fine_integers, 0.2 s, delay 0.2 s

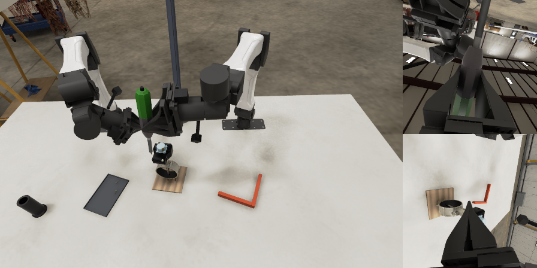R 264 -78 219, -13 73 -67, -15 66 74, 0. L 390 -19 347, 1 -100 -5, 100 2 -2, 30. Camera 752 130 717, -66 -3 -75, 0 100 -3
26437,-7803,21949,2874,-28100,-12437,0,39016,-1919,34688,12234,12630,-11889,3028

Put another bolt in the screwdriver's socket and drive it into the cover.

26687,-7560,21434,6672,-28826,-12434,0,38856,-1975,32593,12290,12760,-12130,2023
